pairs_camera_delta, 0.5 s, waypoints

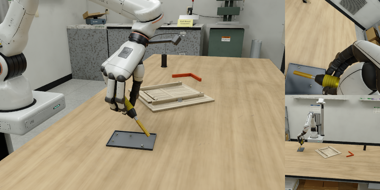R -50 31 765, -3 88 47, -61 35 -71, 25, tips 22 43 176, 33 91 177, 9 89 178, -14 61 80, -31 59 72. Base. Camera 1167, -1 -94 -34

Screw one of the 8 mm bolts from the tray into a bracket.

position x=-15 y=+8 z=+20 rotation rx=+1.2 ry=+20.7 rz=-5.5 grip=-15 thumb thumb_x=+2 thumb_y=+23 thumb_z=-7 index index_x=-1 index_y=-11 index_z=-3 middle middle_x=+0 middle_y=-10 middle_z=-4 ring ring_x=+0 ring_y=+1 ring_z=+0 little little_x=+1 little_y=+0 little_z=+1 | base forward=+0 left=+0 turn_left=+0.0
